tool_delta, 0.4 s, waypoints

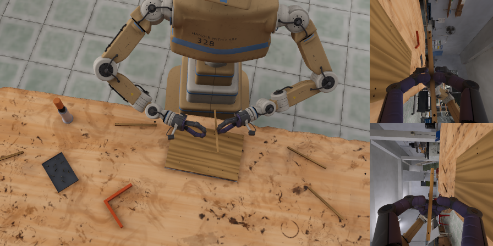R 122 1608 585, 91 0 -42, 0 100 0, 20, tips 0 -19 130, 0 18 130. L 164 1607 600, -89 0 -46, 0 -100 0, 3, tips 0 11 130, 0 -9 130. Base. Camera 1742, 2 93 37, 100 -2 0

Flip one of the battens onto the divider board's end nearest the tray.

R500500500499500500499i500500500 L500500500501500501497t500496498i500506497 B500507559
